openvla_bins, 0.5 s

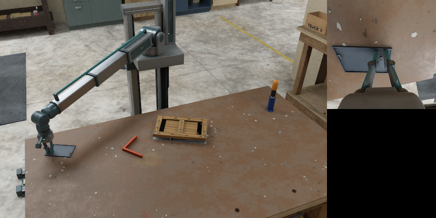R -638 238 1784, 2 82 57, -100 -1 4, 11. Base. Camera 1209, -2 -83 -56

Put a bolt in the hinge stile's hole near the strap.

129 129 127 128 128 128 28 128 128 128
